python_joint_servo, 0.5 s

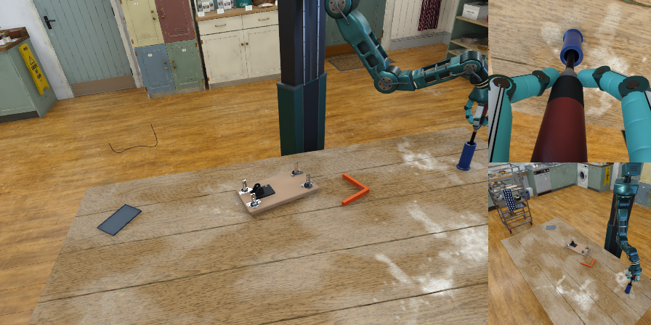R joints -18 29 87 15 -76 160, 569 191 205, 3 3 -100, -77 -64 -5, 23, tips 0 -21 152, 16 9 150, -18 10 151. Torso joints 755. Base. Camera 897 -1123 870, -67 48 -56, 64 76 -11
arm.servo_j([-0.312, 0.513, 1.514, 0.264, -1.331, 2.797])
arm.gripper.move(0.023)
arm.move_thumb(0.000, -0.021, 0.152)
arm.move_index(0.016, 0.009, 0.150)
arm.move_middle(-0.018, 0.010, 0.151)
torso.move(0.755)
base.move(0.000, 0.000, 0.000)

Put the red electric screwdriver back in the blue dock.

arm.servo_j([-0.312, 0.468, 1.355, 0.285, -1.132, 2.737])
arm.gripper.move(0.008)
arm.move_thumb(0.000, 0.001, 0.140)
arm.move_index(-0.009, -0.005, 0.134)
arm.move_middle(0.008, -0.007, 0.133)
